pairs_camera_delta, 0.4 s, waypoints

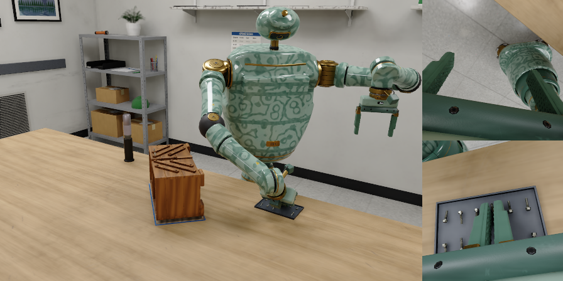R 259 220 1273, 37 45 81, 86 17 -49, 6. L 557 -30 1237, -2 95 32, -98 -8 17, 100. Base. Camera 626, 2 -95 -32

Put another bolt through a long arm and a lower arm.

R: position x=-1 y=-12 z=-4 rotation rx=-0.1 ry=-0.2 rz=+0.5 grip=-6 | L: position x=+0 y=+0 z=+0 rotation rx=+0.0 ry=+0.0 rz=+0.0 | base forward=+0 left=+0 turn_left=+0.0
